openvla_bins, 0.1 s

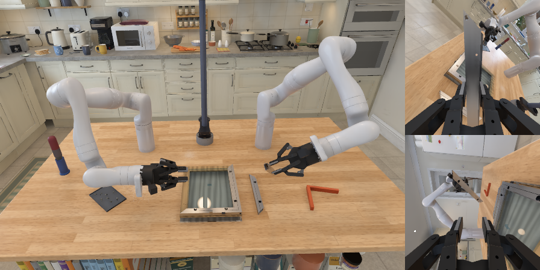R -79 148 935, 100 -1 9, -4 89 46, 36. L 271 116 914, -88 40 25, -32 -89 33, 23. Camera 798, -2 -86 -52

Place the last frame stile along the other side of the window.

130 128 128 131 132 127 109 110 131 127 146 116 133 0
